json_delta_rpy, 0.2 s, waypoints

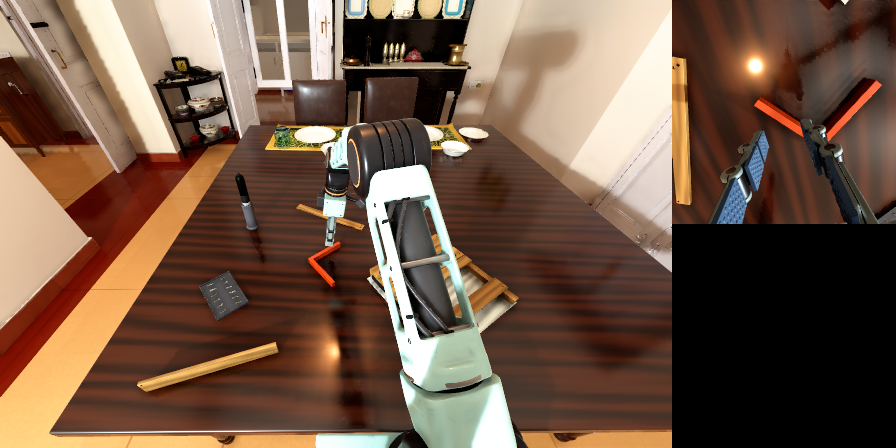R 640 150 91, 5 11 -99, -100 3 -5, 45. Base. Camera 4 134 689, 76 -1 -66, -1 -100 0

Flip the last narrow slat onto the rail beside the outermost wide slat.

{"arm": {"position": {"x": 7.9, "y": -11.0, "z": 0.0}, "rotation": {"roll": 3.4, "pitch": 0.9, "yaw": -14.5}, "grip": 0.33}}
